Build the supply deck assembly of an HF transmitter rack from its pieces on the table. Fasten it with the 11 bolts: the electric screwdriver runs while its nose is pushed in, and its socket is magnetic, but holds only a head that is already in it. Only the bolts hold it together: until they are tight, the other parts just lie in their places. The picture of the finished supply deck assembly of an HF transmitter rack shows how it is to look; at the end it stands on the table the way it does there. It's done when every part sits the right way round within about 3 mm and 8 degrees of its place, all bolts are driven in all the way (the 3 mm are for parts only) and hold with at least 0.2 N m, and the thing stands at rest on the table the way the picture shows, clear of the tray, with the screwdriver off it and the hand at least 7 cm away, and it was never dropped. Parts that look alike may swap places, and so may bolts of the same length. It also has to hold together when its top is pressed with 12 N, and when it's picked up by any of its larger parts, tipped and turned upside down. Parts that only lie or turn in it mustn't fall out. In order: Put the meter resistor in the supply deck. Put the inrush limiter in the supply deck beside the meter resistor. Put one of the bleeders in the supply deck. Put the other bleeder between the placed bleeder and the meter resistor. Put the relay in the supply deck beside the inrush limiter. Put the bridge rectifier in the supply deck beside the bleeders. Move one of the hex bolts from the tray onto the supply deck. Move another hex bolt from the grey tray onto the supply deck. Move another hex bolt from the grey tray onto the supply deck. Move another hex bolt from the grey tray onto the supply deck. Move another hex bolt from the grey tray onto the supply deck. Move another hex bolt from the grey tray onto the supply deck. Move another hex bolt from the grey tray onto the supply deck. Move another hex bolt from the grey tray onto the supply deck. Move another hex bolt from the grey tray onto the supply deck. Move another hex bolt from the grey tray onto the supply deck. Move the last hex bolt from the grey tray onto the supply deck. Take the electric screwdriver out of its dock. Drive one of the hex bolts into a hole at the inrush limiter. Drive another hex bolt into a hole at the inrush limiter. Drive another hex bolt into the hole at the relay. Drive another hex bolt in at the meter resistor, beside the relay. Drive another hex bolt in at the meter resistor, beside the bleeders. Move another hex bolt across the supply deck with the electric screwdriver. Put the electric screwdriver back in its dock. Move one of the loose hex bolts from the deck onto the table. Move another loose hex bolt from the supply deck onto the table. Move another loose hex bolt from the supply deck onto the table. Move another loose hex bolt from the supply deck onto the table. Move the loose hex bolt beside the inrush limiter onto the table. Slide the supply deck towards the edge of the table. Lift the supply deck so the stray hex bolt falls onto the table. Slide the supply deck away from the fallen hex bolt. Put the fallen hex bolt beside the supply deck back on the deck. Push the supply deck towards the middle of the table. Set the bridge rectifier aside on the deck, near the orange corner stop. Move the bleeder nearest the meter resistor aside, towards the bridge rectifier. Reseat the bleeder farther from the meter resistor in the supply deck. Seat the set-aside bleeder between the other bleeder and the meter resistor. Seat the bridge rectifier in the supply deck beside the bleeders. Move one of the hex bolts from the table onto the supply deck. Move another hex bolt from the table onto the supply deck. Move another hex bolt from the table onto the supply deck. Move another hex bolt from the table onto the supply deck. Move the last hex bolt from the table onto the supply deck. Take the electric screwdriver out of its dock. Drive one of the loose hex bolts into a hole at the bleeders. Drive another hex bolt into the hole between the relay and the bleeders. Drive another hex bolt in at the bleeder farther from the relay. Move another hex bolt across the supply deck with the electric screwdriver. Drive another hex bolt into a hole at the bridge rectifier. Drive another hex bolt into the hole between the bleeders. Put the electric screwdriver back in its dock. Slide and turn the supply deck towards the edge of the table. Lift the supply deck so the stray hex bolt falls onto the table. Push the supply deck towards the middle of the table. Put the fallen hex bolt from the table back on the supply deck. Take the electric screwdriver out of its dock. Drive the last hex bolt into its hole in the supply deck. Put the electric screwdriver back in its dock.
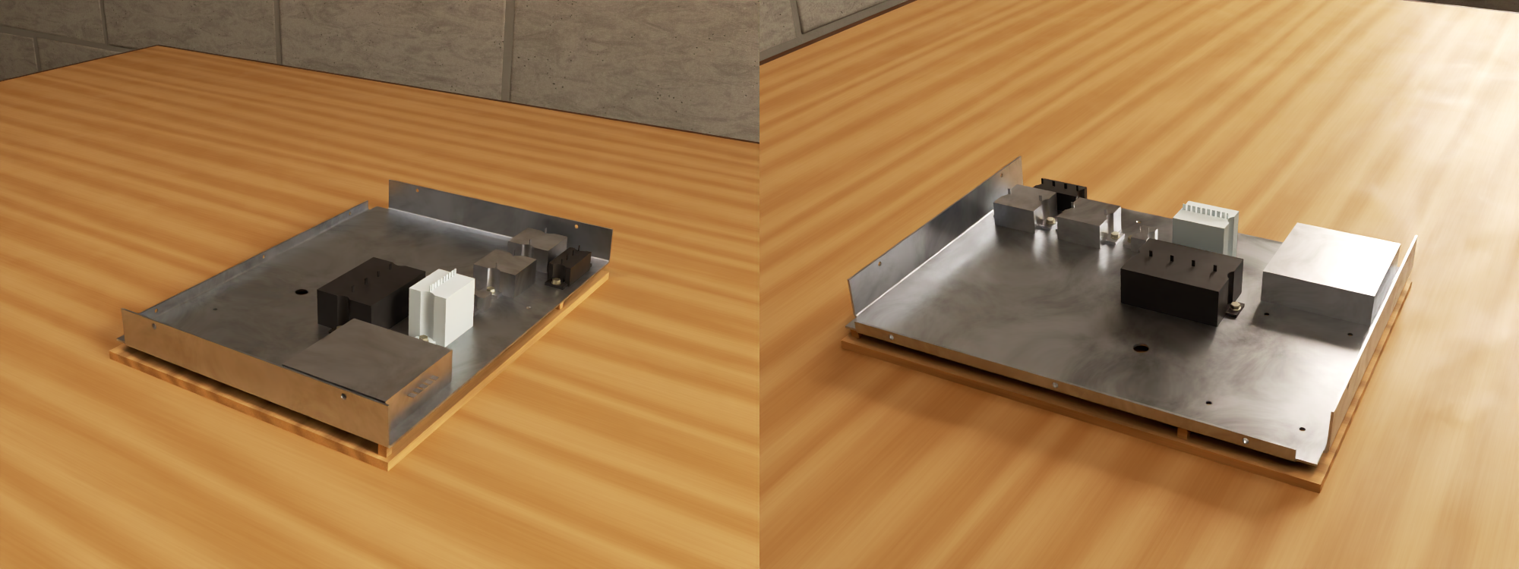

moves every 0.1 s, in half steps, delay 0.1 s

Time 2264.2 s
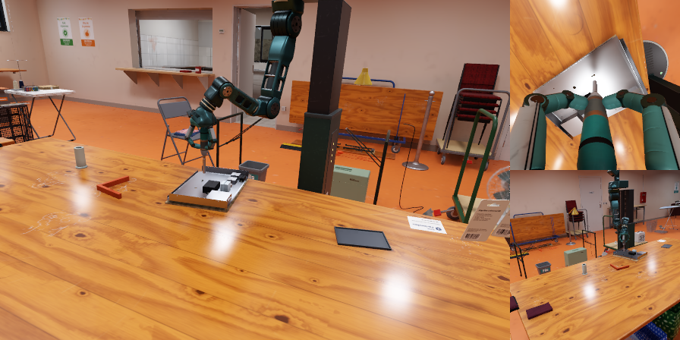C520 R456589544499600502596500526024t500480636i518510637m483510636e517553592

R492530506i476491479m524491480
R494522505i476491479m524491480
R495512504i476491479m524491480
Ri476491479m524491480
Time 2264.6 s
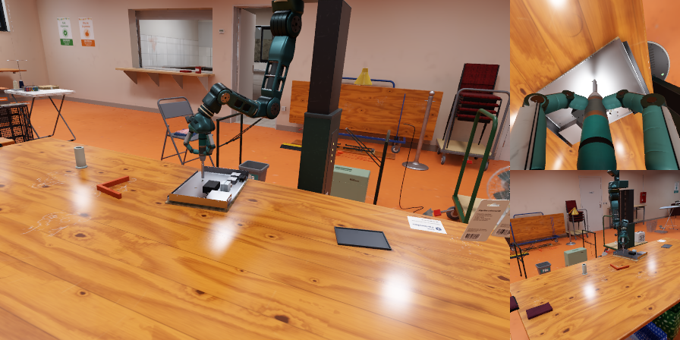C520 R454594545500600502596500526024t500480636i518510637m483510636e517553593

Ri476491479m524491480
Ri476491479m524491480
Ri476491479m524491480
Ri476491479m524491480
Ri476491479m524491481
R500500500i476491479m524491481
R500504500i476491479m524491481
R502506499i476491479m524491481
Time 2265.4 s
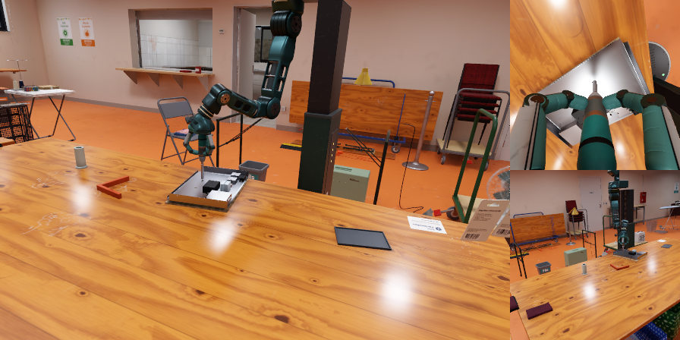C520 R454595545499600502596500526024t500480636i518510637m483510636e517553593

R502506499i476491479m524491481
Ri476491479m524491481
Ri476491479m524491481
Ri476491479m524491481
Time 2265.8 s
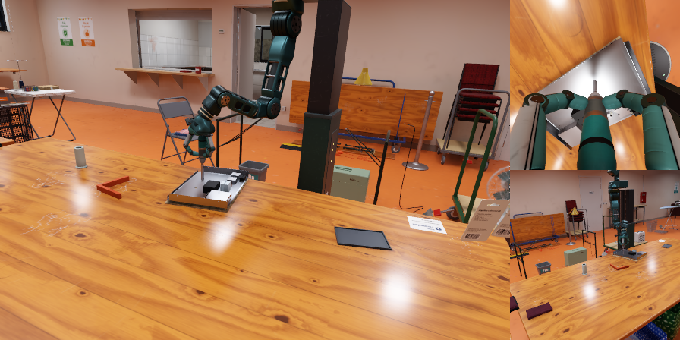C520 R454596545499600502596500526024t500480636i518510637m483510636e517553594

Ri476491479m524491481
Ri476491479m524491481
Ri476491479m524491481
Ri476491479m524491481
R501500502i476491479m524491481
Ri476491479m524491480
Ri476491479m524491480
R500500500i476491479m524491480
Ri476491479m524491480
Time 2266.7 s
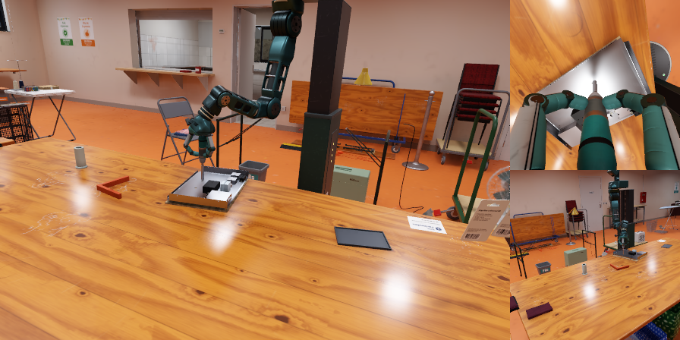C520 R454596545499600502596500526024t500480636i518510636m483510636e518553594

Ri475491479m524491480
Ri475491479m524491480
Ri475491479m524491480
Ri475491479m524491480
R499500496i475491479m524491480
R498498491i475491479m524491480
R497498484i475491479m524491480
R495498478i475491479m524491480
